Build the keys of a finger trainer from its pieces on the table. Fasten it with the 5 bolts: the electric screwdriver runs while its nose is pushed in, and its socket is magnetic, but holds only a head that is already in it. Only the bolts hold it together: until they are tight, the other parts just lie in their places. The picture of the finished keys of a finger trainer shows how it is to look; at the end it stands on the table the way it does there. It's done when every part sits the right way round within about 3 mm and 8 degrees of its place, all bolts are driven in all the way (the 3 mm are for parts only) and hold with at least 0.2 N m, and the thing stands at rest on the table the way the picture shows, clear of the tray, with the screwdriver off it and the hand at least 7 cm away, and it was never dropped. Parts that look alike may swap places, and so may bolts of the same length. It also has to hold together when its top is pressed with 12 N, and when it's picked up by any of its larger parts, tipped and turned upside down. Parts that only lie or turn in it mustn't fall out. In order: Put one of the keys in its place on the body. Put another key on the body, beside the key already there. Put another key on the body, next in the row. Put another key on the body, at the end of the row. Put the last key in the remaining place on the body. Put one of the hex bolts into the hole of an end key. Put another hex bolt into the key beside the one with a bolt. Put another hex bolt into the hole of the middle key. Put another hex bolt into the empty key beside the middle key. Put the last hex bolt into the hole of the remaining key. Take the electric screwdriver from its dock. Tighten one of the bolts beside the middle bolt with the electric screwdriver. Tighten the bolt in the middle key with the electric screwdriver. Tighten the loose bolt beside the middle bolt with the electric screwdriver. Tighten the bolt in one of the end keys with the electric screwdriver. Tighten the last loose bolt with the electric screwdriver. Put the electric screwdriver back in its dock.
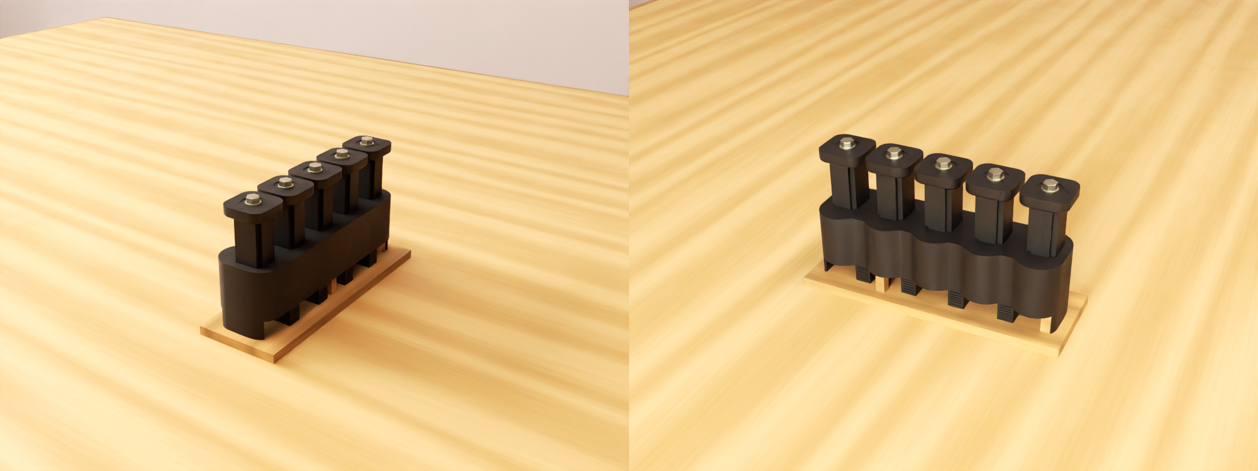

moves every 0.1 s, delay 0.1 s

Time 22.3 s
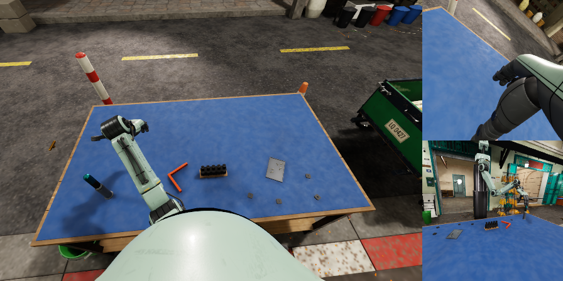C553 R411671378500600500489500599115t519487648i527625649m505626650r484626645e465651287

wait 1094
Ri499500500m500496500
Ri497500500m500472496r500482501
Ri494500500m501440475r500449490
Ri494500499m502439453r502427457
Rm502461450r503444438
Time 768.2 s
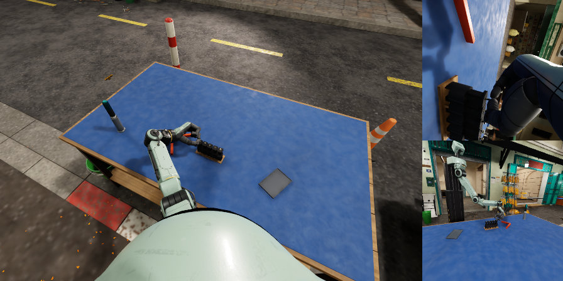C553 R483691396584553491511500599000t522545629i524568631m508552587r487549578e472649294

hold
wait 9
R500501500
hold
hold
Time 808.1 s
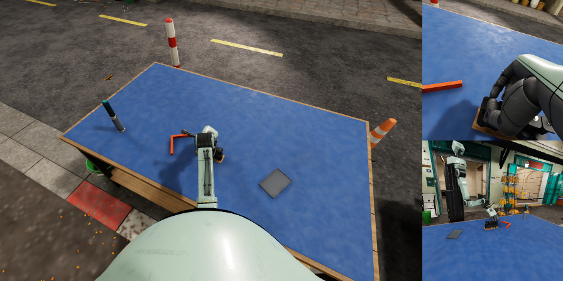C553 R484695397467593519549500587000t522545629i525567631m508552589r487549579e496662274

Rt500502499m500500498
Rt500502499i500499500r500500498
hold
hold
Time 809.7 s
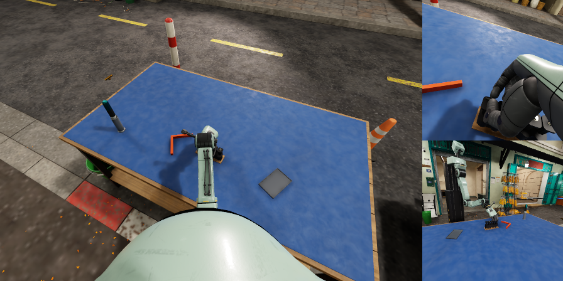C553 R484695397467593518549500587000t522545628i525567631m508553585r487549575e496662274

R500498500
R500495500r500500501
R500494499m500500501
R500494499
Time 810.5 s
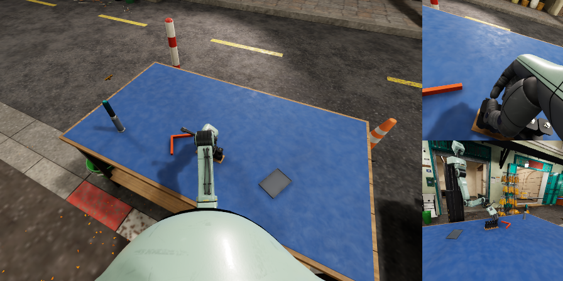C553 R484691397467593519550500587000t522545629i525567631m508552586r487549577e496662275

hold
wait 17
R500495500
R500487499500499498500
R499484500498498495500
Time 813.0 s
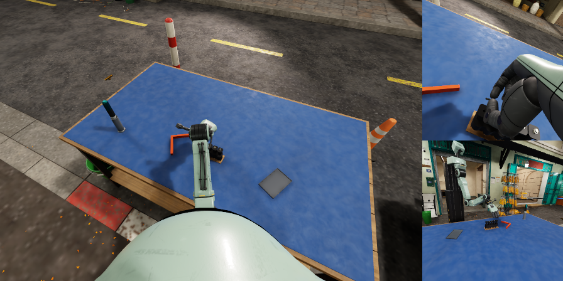C553 R484685397482598513545497589000t522545629i525567631m508552587r487549577e493660281

R497497501495496484500
R497497501495496484500
R497498500494496484500
R497498500495496484500
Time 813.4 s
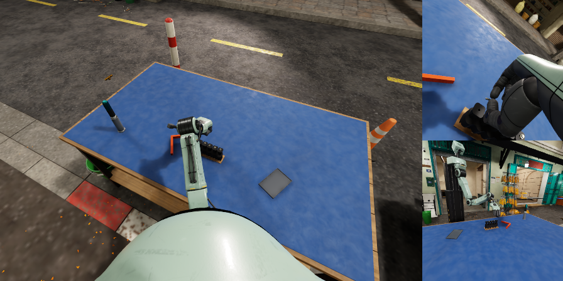C553 R484683397506600504539494592000t522545629i525567631m508552587r487549577e488657286

R497500500495496484500
R497500500494495484500
R497500500494495484500
R497501500495496485500
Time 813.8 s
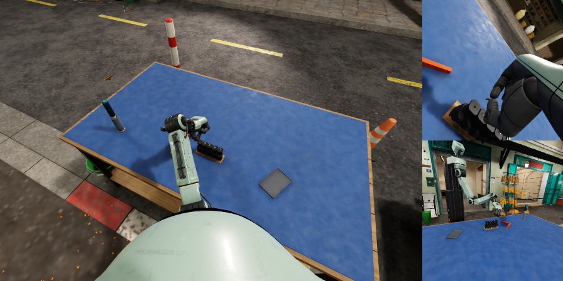C553 R484683397530595497530493595000t522545629i525567631m508552587r487549577e483655290

R497502500495496485500
R497503499495496484500
R497503500495496484500
R498504500495496484500
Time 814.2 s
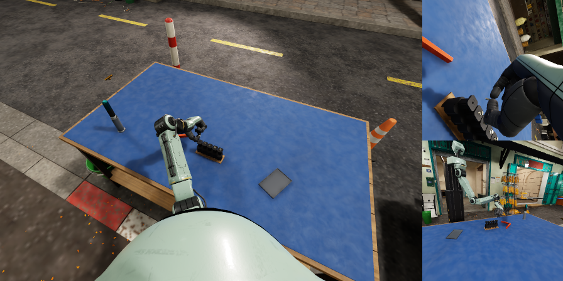C553 R484684397550586493524494597000t522545629i525567631m508552587r487549577e480653291

R498505500495496484500
R497506499495496485500
R497506499495496485500
R498507500496496486500
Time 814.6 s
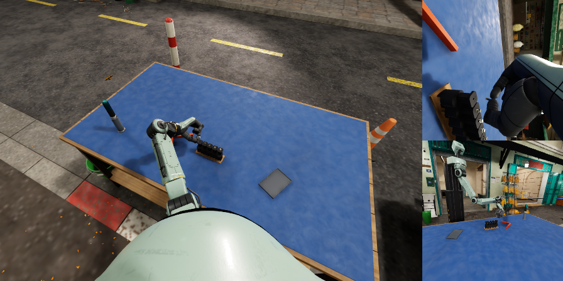C553 R483685396572569490516497599000t522545629i525567631m508552587r487549577e475651293

R500508500496497489500
R500508500497497492500
R499507500498498495500
R500506499499499497500
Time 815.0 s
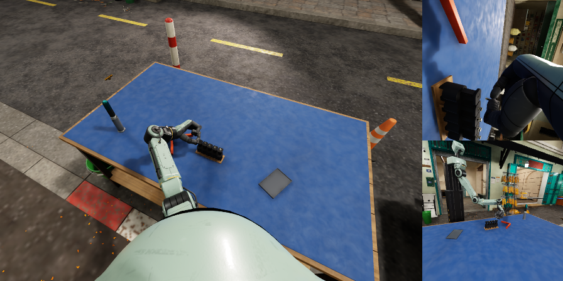C553 R484688396582557491512500599000t522545629i525567631m508552587r487549577e473650294

hold
hold
hold
R500500500
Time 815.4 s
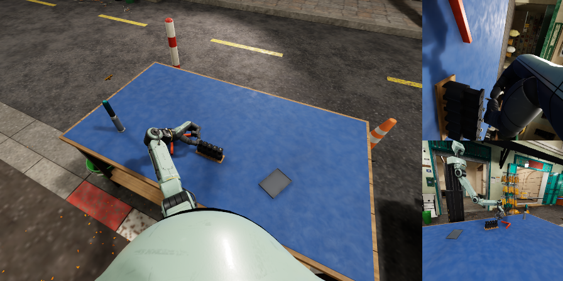C553 R484689396583555491511500599000t522545629i525567631m508552587r487549577e473650294

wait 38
R500501500
R500503500
R500503500
R500502500
R500501501
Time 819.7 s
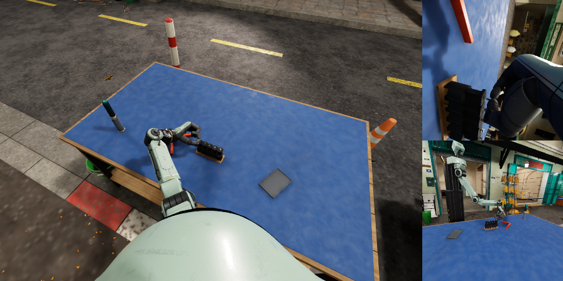C553 R483690396583555491511500599000t522545629i525567631m508552587r487549577e473650294

R500501501
hold
hold
hold
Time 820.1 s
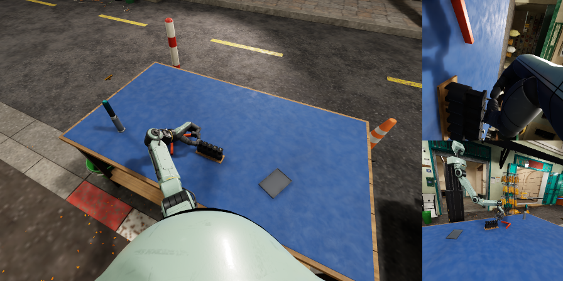C553 R483691396583555491511500599000t522545629i525567631m508552587r487549577e473650294

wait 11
R501500500
R501500499
hold
hold
hold
hold
hold
hold
hold
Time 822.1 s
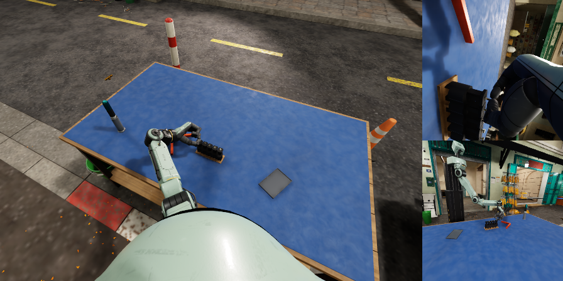C553 R484691396583555491511500599000t522545629i525567631m508552587r487549577e473650294

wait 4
R500501500
R500502500
R500502500
hold
hold
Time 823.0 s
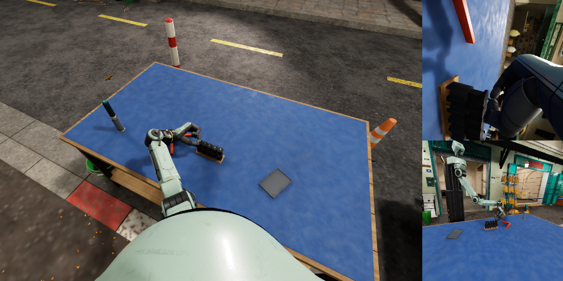C553 R484692396583555491511500599000t522545629i525567631m508552587r487549577e473650294

hold
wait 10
R500498500
R500496500
R500496500
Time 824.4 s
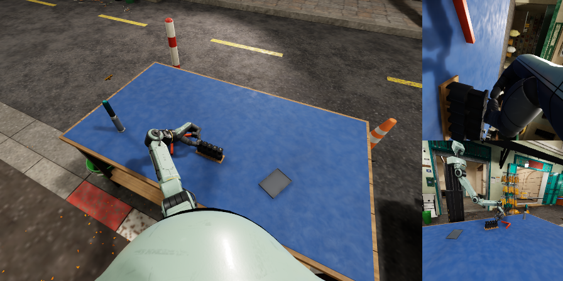C553 R484691396583555491511500599000t522545629i525567631m508552587r487549577e473650294

hold
R500500500
hold
hold
hold
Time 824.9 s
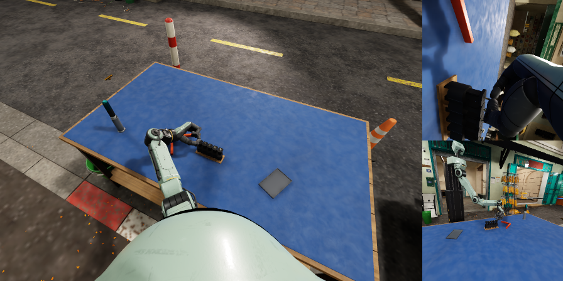C553 R484690396583555491511500599000t522545629i525567631m508552587r487549577e473650294

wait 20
R500501500
hold
hold
hold
hold
hold
hold
hold
hold
hold
hold
hold
R500502500
R500503500
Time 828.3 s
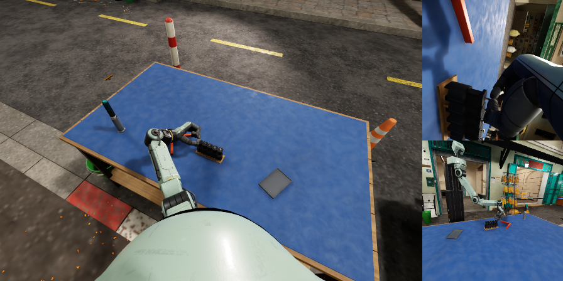C553 R484691396583555491511500599000t522545629i525567631m508552587r487549577e473650294

R500503500
R500501500
hold
hold
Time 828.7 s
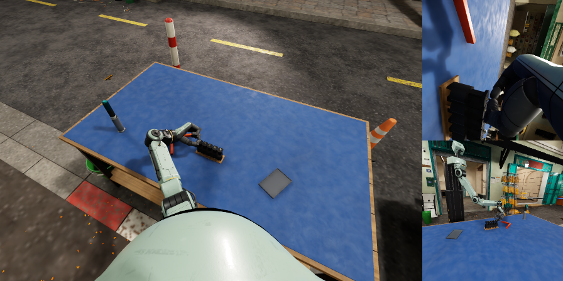C553 R484692396583555491511500599000t522545629i525567631m508552587r487549577e473650294

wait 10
R500501500
hold
hold
hold
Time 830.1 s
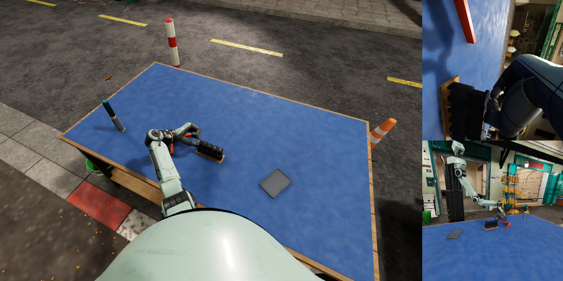C553 R484692396583555491511500599000t522545629i525567631m508552587r487549577e473650294

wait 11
R500501500
hold
R500501500t500501500
Rt500499500i500501500
hold
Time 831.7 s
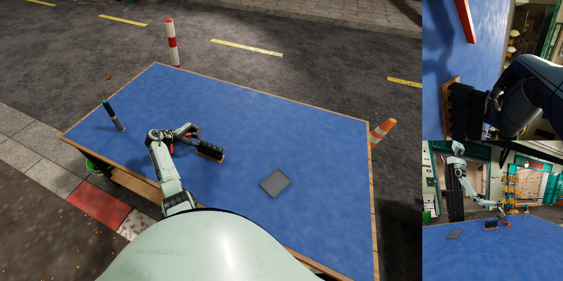C553 R484692396583555491511500599000t522545629i525567631m508552587r487549577e473650294

Rt500498500i500502500
Rt500496500i499505500m500500501r500500501
Rt500494500i499506500m500500502
Rt500496500r500500502
